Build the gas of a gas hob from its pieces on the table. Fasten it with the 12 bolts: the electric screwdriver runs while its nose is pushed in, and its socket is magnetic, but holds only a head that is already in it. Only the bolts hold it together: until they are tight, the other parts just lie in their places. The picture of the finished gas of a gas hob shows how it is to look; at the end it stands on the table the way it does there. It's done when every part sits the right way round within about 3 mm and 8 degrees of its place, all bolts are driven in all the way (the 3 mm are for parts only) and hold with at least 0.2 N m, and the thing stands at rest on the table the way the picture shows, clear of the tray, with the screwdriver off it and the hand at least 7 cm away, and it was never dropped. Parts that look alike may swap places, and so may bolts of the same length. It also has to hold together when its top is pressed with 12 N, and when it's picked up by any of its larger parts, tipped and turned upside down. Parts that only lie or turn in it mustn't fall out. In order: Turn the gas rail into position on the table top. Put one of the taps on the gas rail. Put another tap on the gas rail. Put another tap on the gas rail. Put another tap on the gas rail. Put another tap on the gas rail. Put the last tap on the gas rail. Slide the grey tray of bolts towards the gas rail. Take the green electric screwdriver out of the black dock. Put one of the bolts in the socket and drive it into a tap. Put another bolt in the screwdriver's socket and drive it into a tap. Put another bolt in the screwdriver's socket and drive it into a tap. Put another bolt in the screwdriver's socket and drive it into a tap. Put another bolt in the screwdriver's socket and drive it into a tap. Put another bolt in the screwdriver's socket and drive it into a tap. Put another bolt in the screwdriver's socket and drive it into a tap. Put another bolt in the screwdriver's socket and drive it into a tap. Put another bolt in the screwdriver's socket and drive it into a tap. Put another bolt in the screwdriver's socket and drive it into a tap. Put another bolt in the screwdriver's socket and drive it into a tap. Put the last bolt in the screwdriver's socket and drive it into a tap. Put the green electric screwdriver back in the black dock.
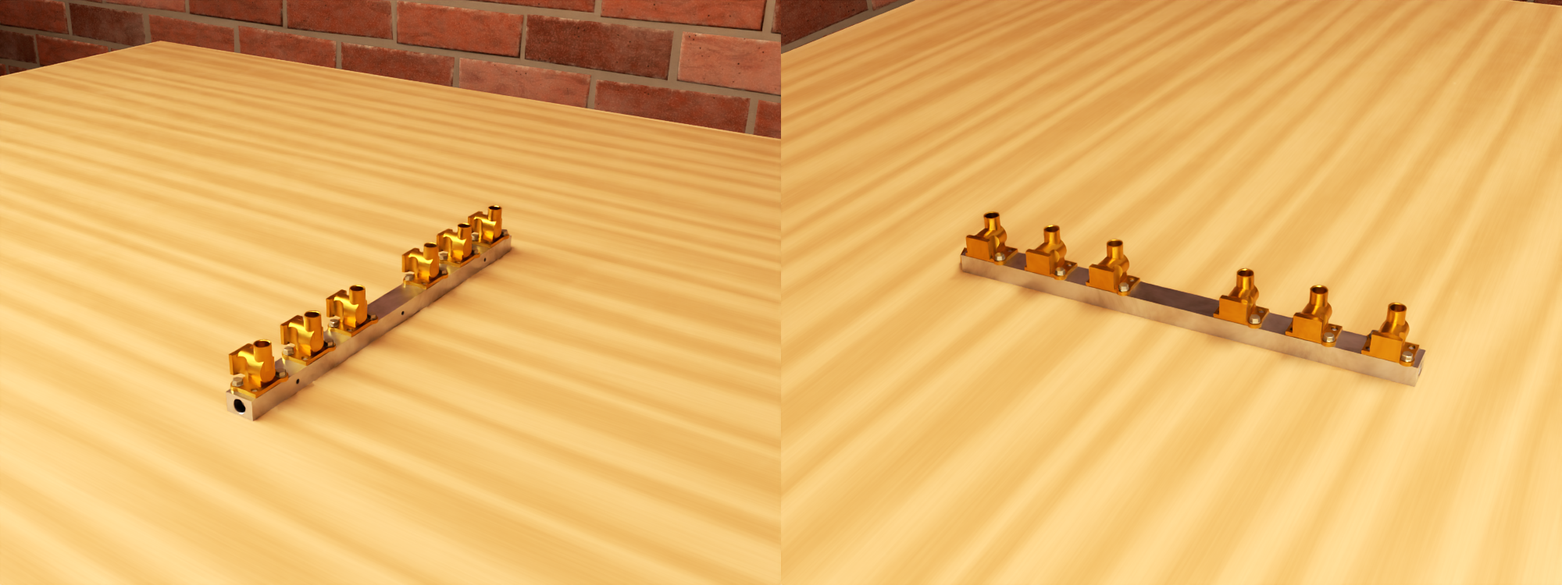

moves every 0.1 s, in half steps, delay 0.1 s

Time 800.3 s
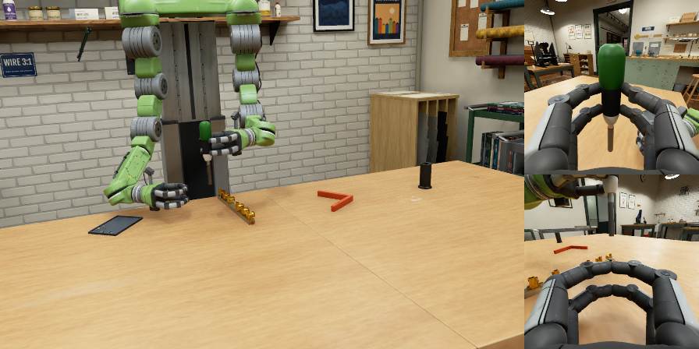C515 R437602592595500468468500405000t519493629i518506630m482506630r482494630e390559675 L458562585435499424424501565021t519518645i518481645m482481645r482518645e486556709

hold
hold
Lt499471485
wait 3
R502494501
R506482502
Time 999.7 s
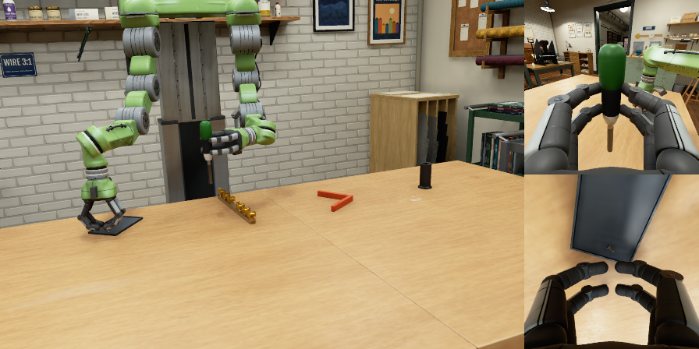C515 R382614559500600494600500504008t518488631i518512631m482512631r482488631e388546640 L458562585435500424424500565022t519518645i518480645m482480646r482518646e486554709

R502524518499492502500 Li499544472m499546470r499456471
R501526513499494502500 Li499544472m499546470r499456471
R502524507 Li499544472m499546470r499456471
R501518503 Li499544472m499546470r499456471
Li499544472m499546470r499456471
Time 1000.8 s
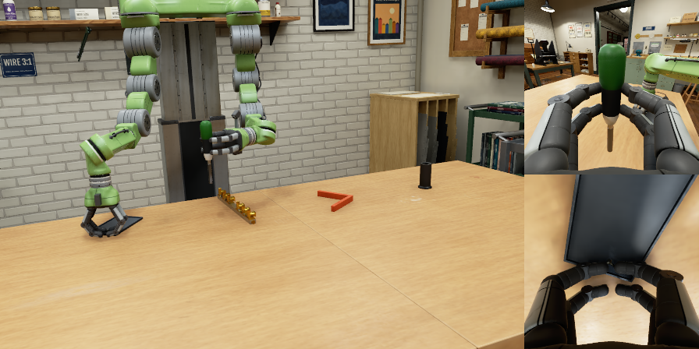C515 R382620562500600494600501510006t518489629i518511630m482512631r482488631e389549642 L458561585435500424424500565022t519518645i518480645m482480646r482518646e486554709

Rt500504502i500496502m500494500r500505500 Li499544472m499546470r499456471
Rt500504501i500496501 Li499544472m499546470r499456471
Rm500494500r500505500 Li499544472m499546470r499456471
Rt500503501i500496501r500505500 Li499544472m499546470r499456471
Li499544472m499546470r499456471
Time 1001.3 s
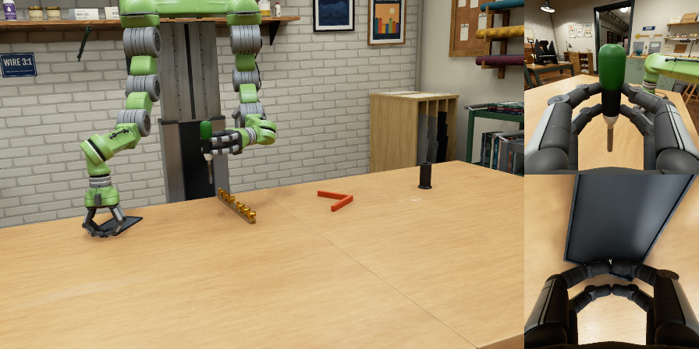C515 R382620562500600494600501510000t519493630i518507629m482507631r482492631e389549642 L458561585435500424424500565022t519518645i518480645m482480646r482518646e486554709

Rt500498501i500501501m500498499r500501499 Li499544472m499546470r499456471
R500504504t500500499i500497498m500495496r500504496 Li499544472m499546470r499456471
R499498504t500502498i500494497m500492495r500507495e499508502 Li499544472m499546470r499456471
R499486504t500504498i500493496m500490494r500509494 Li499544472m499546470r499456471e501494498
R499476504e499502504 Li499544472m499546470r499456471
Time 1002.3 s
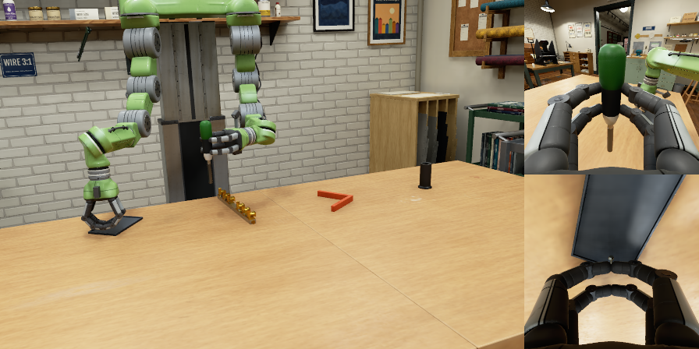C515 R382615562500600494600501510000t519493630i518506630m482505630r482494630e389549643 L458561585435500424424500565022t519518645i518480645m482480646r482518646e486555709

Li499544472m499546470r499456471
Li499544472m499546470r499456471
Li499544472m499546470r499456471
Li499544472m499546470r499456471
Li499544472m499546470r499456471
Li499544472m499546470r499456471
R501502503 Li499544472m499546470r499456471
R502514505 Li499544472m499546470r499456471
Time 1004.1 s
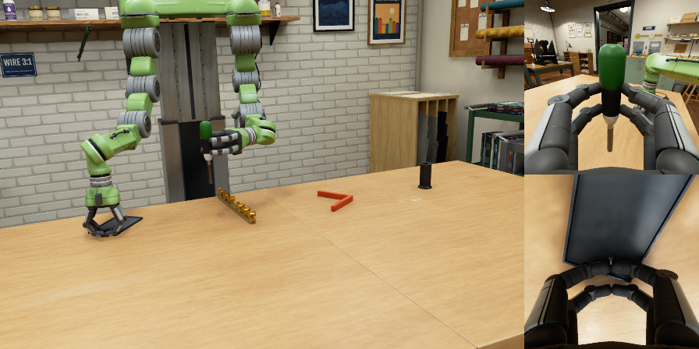C515 R383620562500600494600501510000t519492629i518507629m482507631r482492630e389550643 L458562585435500424424500565022t519518645i518480645m482480646r482518646e486555709

Rt500496501i500505501m500503500r500497500 Li498544472m499546470r498456471
Rt500496500m500502500 Li498544472m498546470r498456471
Ri500504501 Li498544472m498546470r498456471
R499500502 Li498544472m498546470r498456471
Rt500501500 Li498544472m498546470r498456471
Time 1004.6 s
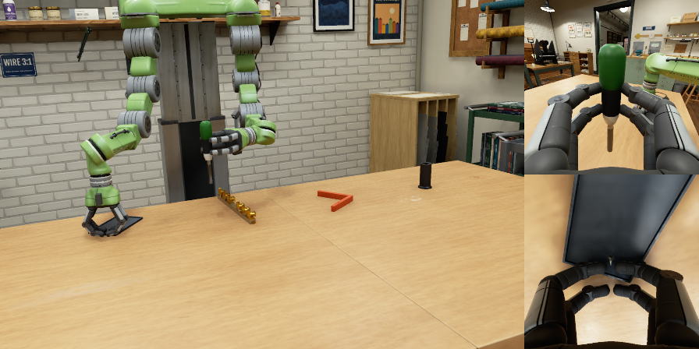C515 R383620562500600494600501510009t519487629i518512630m482509630r482489630e389550643 L458561585435500424424500565022t519518645i518480645m482480646r482518646e486555709

Rt500502500 Li498544472m498546470r498456471
Ri500501501 Li498544472m498546470r498456471
Li498544472m498546470r498456471
Li498544472m498546470r498456471
Li498544472m498546470r498456471
Ri500500501 Li498544472m498546470r498456471
R501498503 Li498544472m498546470r498456471
R501488496 Li498544472m498546470r498456471
R501476487i500500501 Li498544472m498546470r498456471
R501468486m500502500r500499500 Li498544472m498546470r498456471
R502468490t500500501 Li498544472m498546470r498456471
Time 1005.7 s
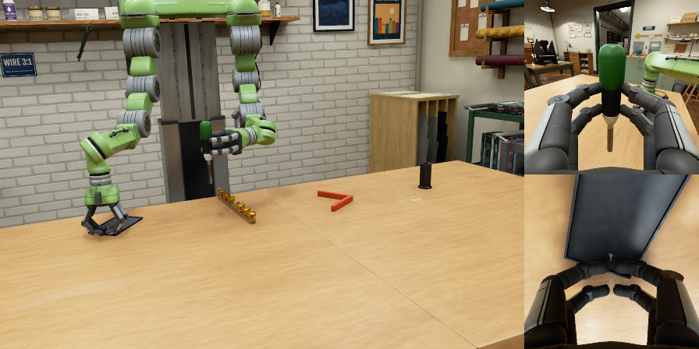C515 R383618561500600494600501510007t519489629i518512630m482509630r482489630e389549642 L458562585435500424424500565022t519518645i518480645m482480646r482518646e486555709

R501478496t500499501m500502500 Li498544472m498546470r498456471
Li498544472m498546470r498456471
Li498544472m498546470r498456471
Li498544472m498546470r498456471
Li498544472m498546470r498456471
Li498544472m498546470r498456471
Li498544472m498546470r498456471
Li498544472m498546470r498456471
Li498544472m498546470r498456471
Li498544472m498546470r498456471
Li498544472m498546470r498456471
Li498544472m498546470r498456471
Li498544472m498546470r498456471
R500502506500502500500 Li498544472m498546470r498456471
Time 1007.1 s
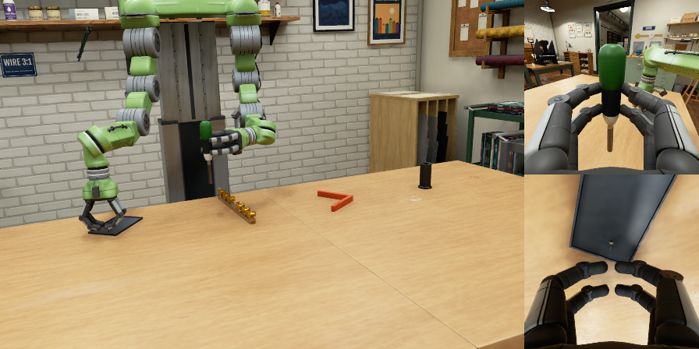C515 R383614559500600494600501510008t519488630i518512631m482512631r482488630e389548640 L458562585435500424424500565022t519518645i518480645m482480646r482518646e486555709

R499510514501508498500 Lt501469483i498544472m498546470r498456471
R496518522501510498500 Li498544472m498546470r498456471
R495524524500510500500 Li498544472m498546470r498456471
R497524518 Li498544472m498546470r498456471
R500522511 Li498544472m498546470r498456471
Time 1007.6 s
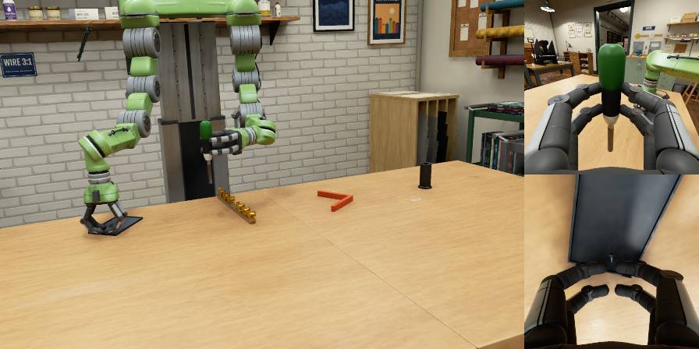C515 R382618563500600494600500503008t519488630i518512631m482512631r482488630e389549643 L458561585435500424424500565022t520518645i518480645m482481646r482518646e486555709

R500516504 Li498544472m498546470r498456471
R501510503 Li498544472m498546470r498456471
Li498544472m498546470r498456471
Rt500499502 Li498544472m498546470r498456471
Ri500501502 Li498544472m498546470r498456471
Li498544472m498546470r498456471
R500510504i500502502 Li498544472m499546470r498456471
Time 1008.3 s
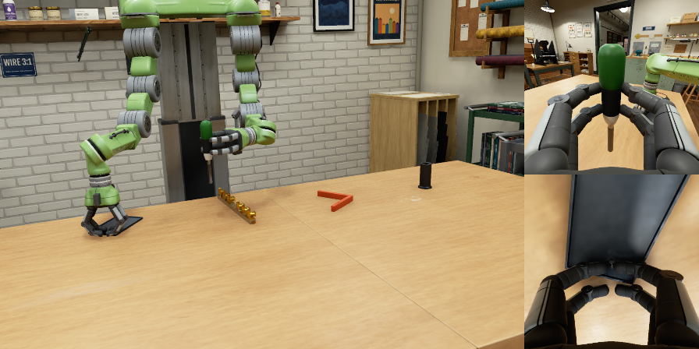C515 R382620563500600494600500503006t519489629i518511629m482512631r482488630e389550643 L458561585435500424424500565022t520518645i518480645m482481646r482518646e486555709

Ri500501502m500499500r500501500 Li499544472m499546470r499456471
Rt500504501i500497501m500495500r500505500 Lt499470483i499544472m499546470r499456471
Li499544472m499546470r499456471
Ri500496501m500495500r500505500 Li499544472m499546470r499456471
Rt500502502i500497502m500496500r500504500 Li499544472m499546470r499456471
Rt500502502i500497502 Li499544472m499546470r499456471
Rt500498501i500500501m500498499r500502499 Li499544472m499546470r499456471
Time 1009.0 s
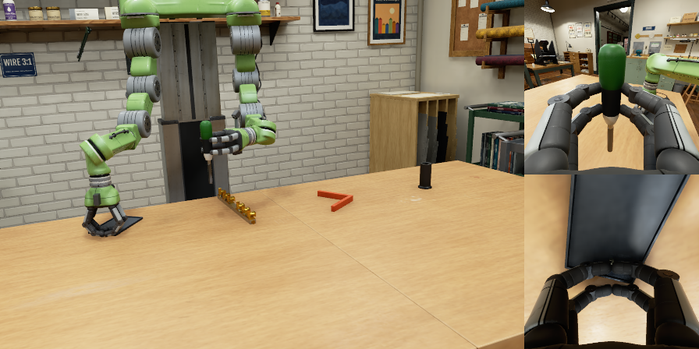C515 R382620563500600494600500503000t519494630i518508630m482507631r482493631e389550643 L458561585435500424424500565022t519518645i518480645m482481646r482518646e486555709

R500504506t500500499i500497498m500495496r500505496 Li499544472m499546470r499456471
R500498506 Li499544472m499546470r499456471
R500488504t500502500i500497499m500494497r500506497 Li499544472m499546470r499456471
R500478504t500503499i500496499m500494497r500506497 Li499544472m499546470r499456471
R501472503i500495498m500493496r500507496 Li499544472m499546470r499456471
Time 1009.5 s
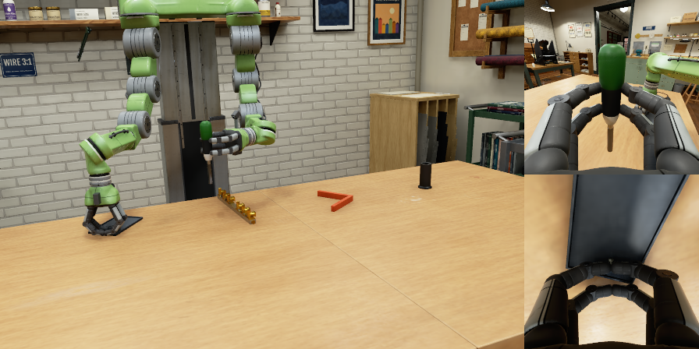C515 R382619564500600494600500503000t519493630i518507629m482506630r482494630e389550644 L458562585435500424424500565022t519518645i518480645m482480646r482518646e486555709

R503474503500502500500t500504498i500494497m500492496r500508496 Li499544472m499546470r499456471
R504482501t500505497i500493496m500491495r500509495 L501498503i499544472m499546470r499456471
R501492503500500500500 Li499544472m499546470r499456471
R499498502 Li499544472m499546470r499456471
R499498502 Li499544472m499546470r499456471
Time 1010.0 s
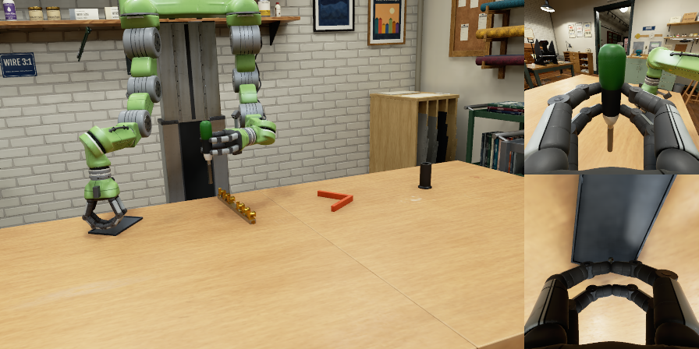C515 R382615564500600494600500502000t519493630i518507630m482506630r482494630e389550645 L458562585435500424424500565022t519518645i518480645m482480646r482518646e486555709

Li499544472m499546470r499456471
Li499544472m499546470r499456471
Li499544472m499546470r499456471
Li499544472m499546470r499456471
Li499544472m499546470r499456471
Li498544472m499546470r499456471
R501490503 Li498544472m499546470r499456471
R504478501501502498500 Li498544472m499546470r498456471
R513474505499510491500 Li498544472m499546470r498456471
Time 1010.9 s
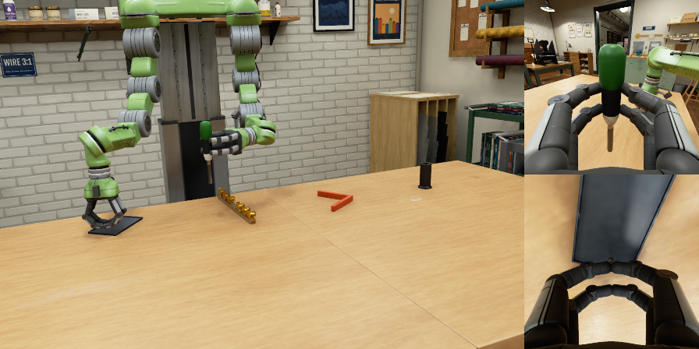C515 R382614564500600494600500502000t519493630i518507630m482506630r482494630e389549645 L458562585435500424424500565022t519518645i518480645m482480646r482518646e486555709

R523480511500520483500 Li498544472m498546470r498456471
R530490516501524477500 Li498544472m498546470r498456471
R533494515499526474500 Li498544472m498546470r498456471
R535496516499528474500 Li498544472m498546470r498456471
R535496516501528475500 Li498544472m498546470r498456471
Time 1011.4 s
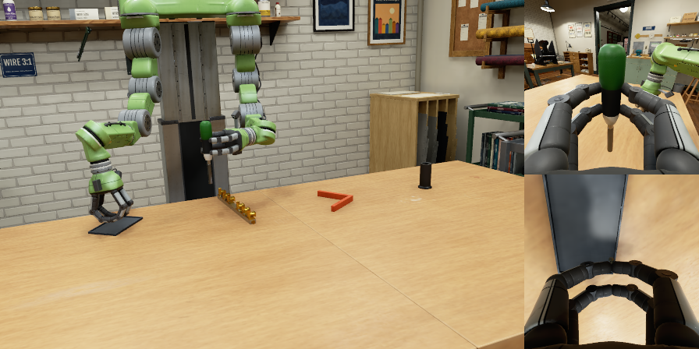C515 R390610567518598492596480481000t519494630i518507630m482506630r482494630e388550649 L458562585435500424424500565022t519518645i518480645m482480646r482518646e486555709

R535496516501528475500 Li498544472m498546470r498456471
R535496516501526475500 Li498544472m498546470r498456471
R534494513502526473500 Li498544472m498546470r498456471
R535494514502526473500 Li498544472m498546470r498456471
R535496514504526474500 Li498544472m498546470r498456471
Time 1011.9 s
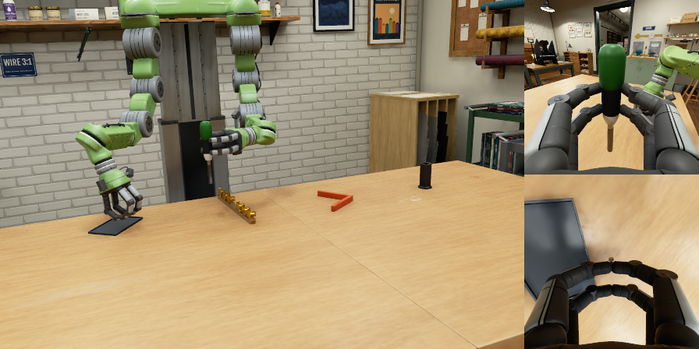C515 R400609570538592487582460458000t519494630i518507630m482506630r482494630e388551655 L458562585435500424424500565022t519518645i518480645m482481646r482518646e486555709

R534496513505526472500 Li498544472m498546470r498456471
R533496515506524472500 Li498544472m498546470r498456471
R531496519506524472500t500504498 Li498544472m498546470r498456471
R531496519507524471500 Li498544472m498546470r498456471
R534496518509522471500 Li498544472m498546470r498456471
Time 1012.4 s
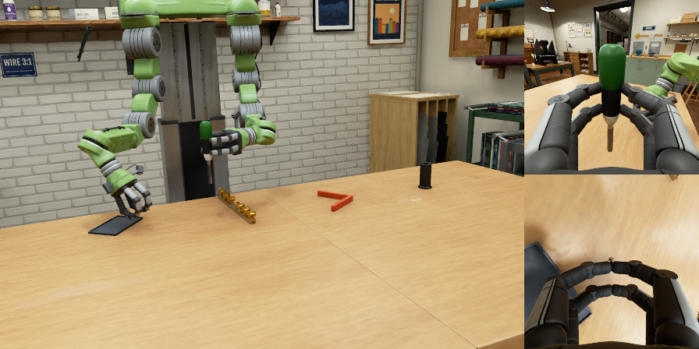C515 R408608573554582482561447441000t519494630i518507630m482506630r482494630e388553660 L458562585435500424424500565022t519518645i518480645m482480646r482518646e486555709

R535496516511520472500 Li498544472m498546470r498456471
R537496516512520470500 Li498544472m498546470r498456471
R535498516512520470500e503514520 Li498544472m498546470r498456471
R533496515512520470500 Li498544472m498546470r498456471e501492498
R535494514514518471500e502510516 Li498544472m498546470r498456471
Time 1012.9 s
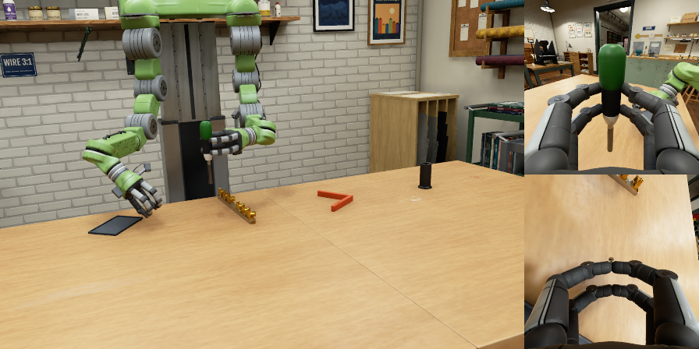C515 R418608576570568478533442426000t519494630i518507630m482506630r482494630e388555665 L458562585435500424424500565022t519518645i518480645m482480646r482518646e486555709

R535492514514518469500 Li498544472m498546470r498456471e501492498
R537498516516516470500 Li498544472m498546470r498456471
R538494513514516469500 Li498544472m498546470r498456471
R539500515516514470500 Li498544472m498546470r498456471
R537498515516512470500 Li498544472m498546470r498456471
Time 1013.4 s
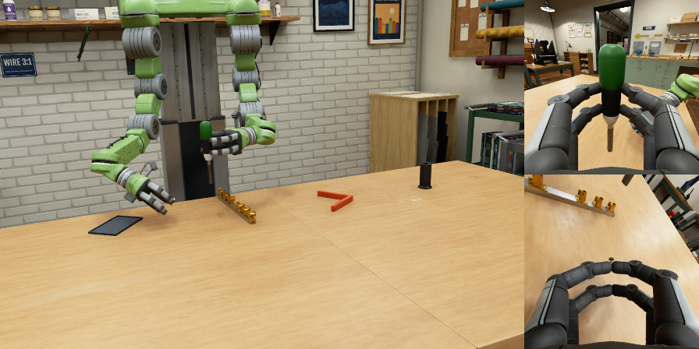C515 R428606579582551474505448415000t519494630i518507630m482506630r482494630e389556669 L458562585435500424424500565022t519518645i518480645m482480646r482518646e486554709

R535496514518512471500 Li498544472m498546470r498456471
R535496514519510469500 Li498544472m498546470r498456471
R535494514519510469500 Li498544472m498546470r498456471
R534494513519508469500i500492495 Li498544472m498546470r498456471
R535496516519508469500 Li498544472m498546470r498456471
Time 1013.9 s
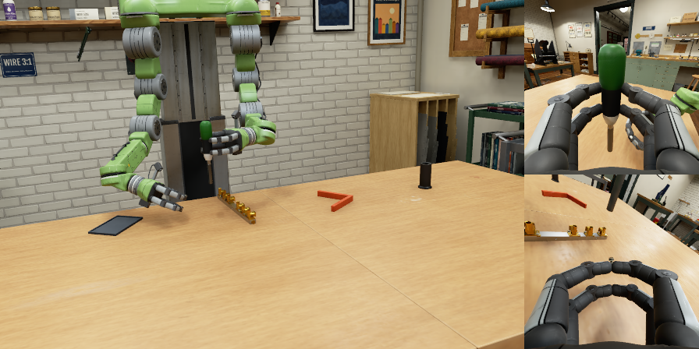C515 R438605582591531472484465408000t519494630i518507630m482506630r482494630e390557671 L458562585435500424424500565022t519518645i518480645m482480646r482518646e486554709

R535498516519508469500 Li498544472m498546470r498456471
R534498518519506469500 Li498544472m498546470r498456471
R536496518519506469500 Li498544472m498546470r498456471
R537496515518506471500 Li498544472m498546470r498456471
R542498512517506472500 Li498544472m498546470r498456471
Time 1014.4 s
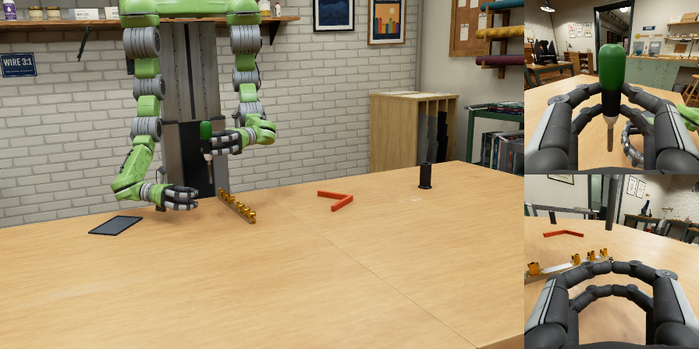C515 R447604586595510470472488405000t519494630i518507630m482506630r482494630e391559672 L458562585435500424424500565022t519518645i518480645m482480646r482518646e486554709

R543492504513506477500 Li498544472m498546470r498456471
R544490498507502488500 Li498544472m498546470r498456471
R537488493 Li498544472m498546470r498456471
R528492494501500498500 Li498544472m498546470r498456471
R517494496 Li498544472m498546470r498456471
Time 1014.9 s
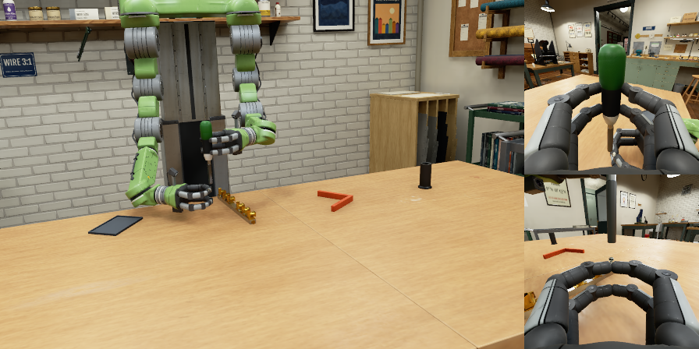C515 R458602585595500468468500405000t519494630i518507630m482506630r482494630e394559670 L458562585435500424424500565022t519518645i518480645m482480646r482518646e486554709

Li498544472m498546470r498456471
Li498544472m498546470r498456471
Lt501470484i498544472m498546470r498456471
Li498544472m498546470r498456471
Li498544472m498546470r498456471
Lt500470484i498544472m498546470r498456471
Li498544472m498546470r498456471
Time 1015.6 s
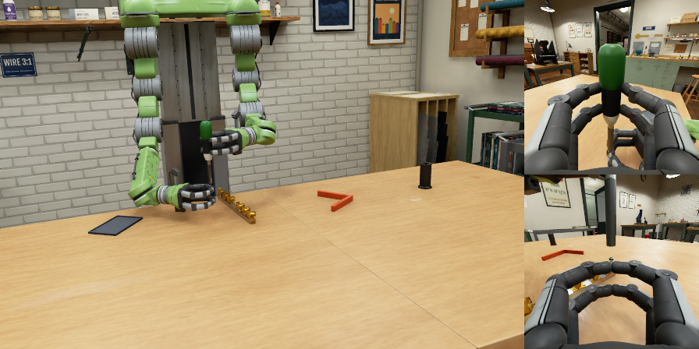C515 R459601585595500468468500405000t519494630i518507630m482506630r482494630e394559669 L458562585435500424424500565022t519518645i518480645m482481646r482518646e486554709

Li498544472m498546470r498456471
Li498544472m498546470r498456471
Li498544472m498546470r498456471
R499498502 Li498544472m498546470r498456471
R497492501 Li498544472m498546470r498456471
R497484501 Li498544472m498546470r498456471
R497482501 Li498544472m498546470r498456471
R497484501 Li498544472m498546470r498456471
R499486502 Li498544472m498546470r498456471
R501490503t500503498 Li498544472m499546470r499456471
